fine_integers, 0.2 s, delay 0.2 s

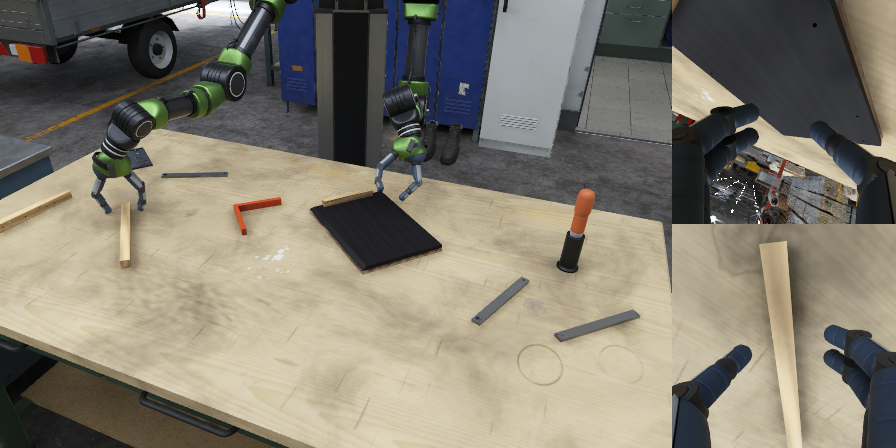R 696 -556 60, 0 1 -100, -36 93 1, 62, tips 0 -37 147, 12 42 149, -12 42 149. L 634 135 91, 58 -36 -73, 20 93 -30, 43, tips 0 31 146, 12 -29 146, -12 -29 147. Base. Camera 1880 69 764, -85 -5 -53, -6 100 0
69598,-55617,6042,5698,-30868,-94,6205,0,-3695,14731,1151,4220,14886,-1152,4220,14885,63447,13451,9088,1226,24375,-4610,4283,0,3086,14589,1152,-2903,14648,-1152,-2911,14659,0,0,0

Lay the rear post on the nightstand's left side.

69822,-55727,2687,5697,-30893,-79,1091,0,-1971,14149,1152,2127,14411,-1152,2128,14411,63430,13444,9096,1224,24375,-4619,4284,0,3115,14585,1151,-2901,14645,-1151,-2900,14653,15,17,6
